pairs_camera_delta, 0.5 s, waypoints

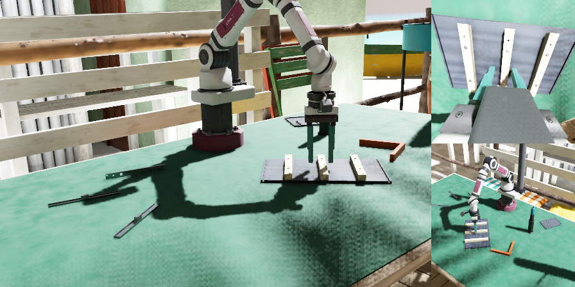R 271 37 1166, 5 96 26, 98 -1 -17, 38. Camera 396, -5 -96 -26

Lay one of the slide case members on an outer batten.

position x=-193 y=-19 z=-40 rotation rx=+1.1 ry=+20.9 rz=+6.0 grip=-10
